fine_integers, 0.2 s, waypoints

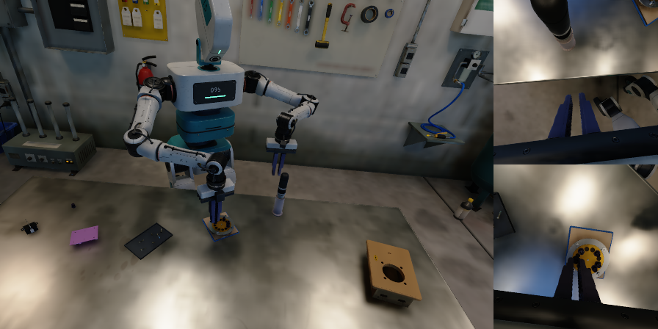R 531 -163 68, -1 0 -100, 2 100 0, 10. L 431 189 127, 1 0 -100, -46 -89 0, 15. Base. Camera 1235 -499 855, -70 45 -56, 49 87 9
53073,-16252,6833,-266,-31355,-53,994,43131,18917,12702,30539,-7357,149,1498,0,0,0

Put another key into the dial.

53063,-16034,5533,-260,-31393,-130,10,43094,18916,12670,30537,-7357,141,1499,-1,-5,-4
